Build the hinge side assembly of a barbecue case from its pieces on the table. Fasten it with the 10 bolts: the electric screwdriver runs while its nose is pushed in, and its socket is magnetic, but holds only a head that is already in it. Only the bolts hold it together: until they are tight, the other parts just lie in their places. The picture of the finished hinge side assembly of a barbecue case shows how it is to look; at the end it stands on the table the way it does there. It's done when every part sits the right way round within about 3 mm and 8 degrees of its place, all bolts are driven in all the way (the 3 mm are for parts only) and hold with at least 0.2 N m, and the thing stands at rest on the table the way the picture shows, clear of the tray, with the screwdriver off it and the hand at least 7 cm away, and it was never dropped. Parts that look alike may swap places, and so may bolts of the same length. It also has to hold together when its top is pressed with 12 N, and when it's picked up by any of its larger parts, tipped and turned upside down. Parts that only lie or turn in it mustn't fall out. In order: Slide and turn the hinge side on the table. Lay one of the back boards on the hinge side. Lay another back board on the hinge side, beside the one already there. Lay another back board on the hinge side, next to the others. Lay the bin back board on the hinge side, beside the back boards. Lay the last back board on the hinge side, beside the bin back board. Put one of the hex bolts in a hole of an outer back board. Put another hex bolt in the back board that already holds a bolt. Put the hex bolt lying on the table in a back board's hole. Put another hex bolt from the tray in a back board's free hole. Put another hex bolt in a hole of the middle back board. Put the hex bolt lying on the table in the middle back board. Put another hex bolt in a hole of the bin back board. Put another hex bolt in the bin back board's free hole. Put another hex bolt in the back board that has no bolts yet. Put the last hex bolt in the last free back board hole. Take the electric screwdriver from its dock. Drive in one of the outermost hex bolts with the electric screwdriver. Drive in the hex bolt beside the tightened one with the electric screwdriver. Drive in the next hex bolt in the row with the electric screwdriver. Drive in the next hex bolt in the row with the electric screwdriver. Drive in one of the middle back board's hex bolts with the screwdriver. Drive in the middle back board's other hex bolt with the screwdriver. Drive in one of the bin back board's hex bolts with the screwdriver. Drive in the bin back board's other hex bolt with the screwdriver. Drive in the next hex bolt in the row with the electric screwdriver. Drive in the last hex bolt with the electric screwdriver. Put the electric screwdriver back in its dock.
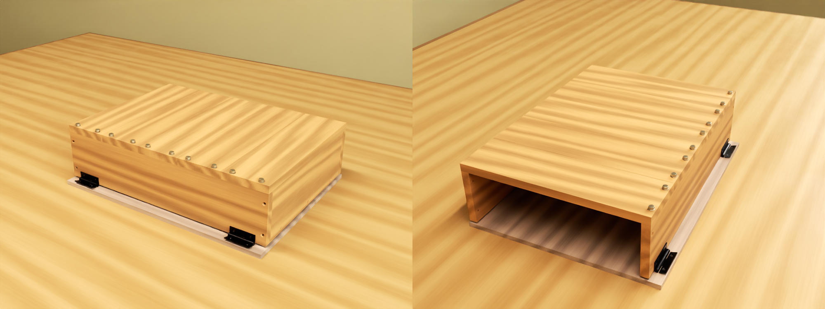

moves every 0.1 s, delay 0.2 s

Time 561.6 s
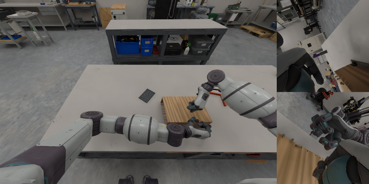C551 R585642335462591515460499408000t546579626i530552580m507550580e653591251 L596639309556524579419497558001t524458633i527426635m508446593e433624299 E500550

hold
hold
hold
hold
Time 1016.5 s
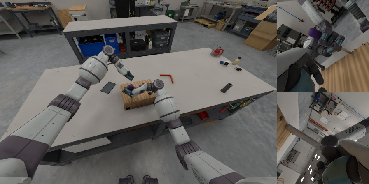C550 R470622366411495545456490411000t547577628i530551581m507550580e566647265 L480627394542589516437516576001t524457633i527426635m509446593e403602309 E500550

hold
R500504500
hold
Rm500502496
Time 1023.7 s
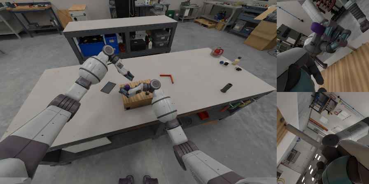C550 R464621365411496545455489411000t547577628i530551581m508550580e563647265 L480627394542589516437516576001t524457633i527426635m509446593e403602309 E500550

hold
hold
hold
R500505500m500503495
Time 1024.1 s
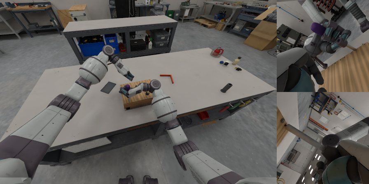C550 R464622365411496545455489411000t547577628i530551581m508550580e563647265 L480627394542589516437516576001t524457633i527426635m509446593e403602309 E500550

hold
Ri502507492
hold
hold
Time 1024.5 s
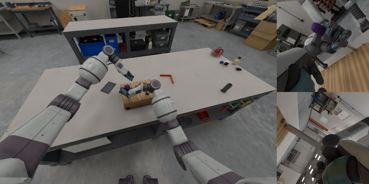C550 R464622365411496545455489411000t548577628i530551581m508550580e563647265 L480627394542589516437516576001t524457633i527426635m509446593e403602309 E500550

hold
hold
R500505500
Rm500504496
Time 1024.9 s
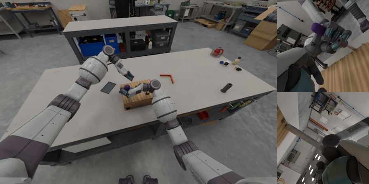C550 R464622365411496545455489411000t548577628i530551581m508550580e563647265 L480627394542589516437516576001t524457633i527426635m509446593e403602309 E500550

Ri501507492
hold
hold
R501505499
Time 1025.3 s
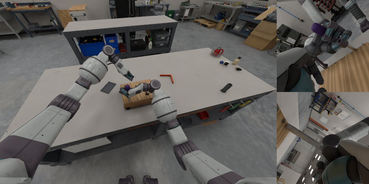C550 R464622365411496545455489411000t548577628i530551581m508550580e563647265 L480627394542589516437516576001t524457633i527426635m509446593e403602309 E500550

hold
hold
hold
hold
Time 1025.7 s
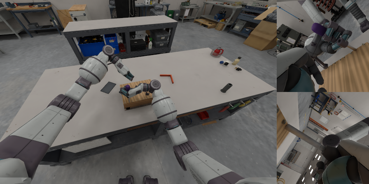C550 R464622365411496545455489411000t548577628i530551581m508550580e563647265 L480627394542589516437516576001t524457633i527426635m509446593e403602309 E500550

hold
R500505500
hold
hold
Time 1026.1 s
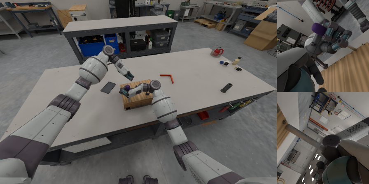C550 R464622365411496545455489411000t548577628i530551581m508550580e563647265 L480627394542589516437516576001t524457633i527426635m509446593e403602309 E500550

hold
Ri501507491
Rm500503496
Re462508487
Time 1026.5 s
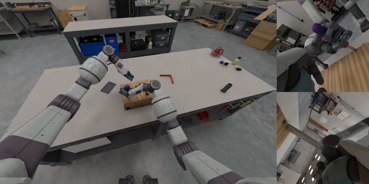C550 R464622365411496545456489411000t548577628i530551581m508550580e563647265 L480627394542589516437516576001t524457633i527426635m509446593e403602309 E500550

hold
R499504499e484503493
R501502500e509499500
R503500500e511499500
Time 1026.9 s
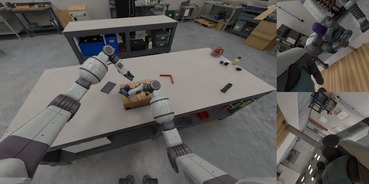C550 R464622365411496545455489411000t548577628i530551581m507550580e555649263 L481627394542589516437516576001t524457633i527426635m509446593e403602309 E500550

R502498499e512499501
R501494499e512498502
R500492499e513497504
R494488498e512496506
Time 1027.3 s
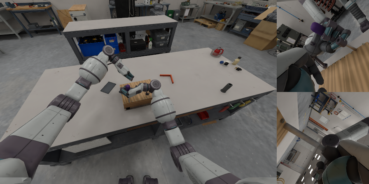C551 R464621365411495545455489411000t548577628i530551581m508550580e560648263 L481627394542589516437516576001t524457633i527426635m509446593e403602309 E500550

R486488495e506497505
R479493493
R477498492
R484500495500500500500
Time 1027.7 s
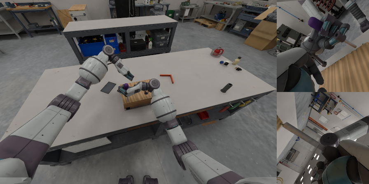C551 R459617363411494545456489411000t548577628i530551581m508550580e561647265 L480627394542589516437516576001t524457633i527426635m509446593e403602309 E500550

hold
hold
hold
hold
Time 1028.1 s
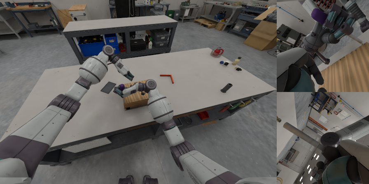C551 R455617362411494545456489411000t548577628i530551581m508550580e559647264 L480627394542589516437516576001t524457633i527426635m509446593e403602309 E500550

hold
hold
hold
hold
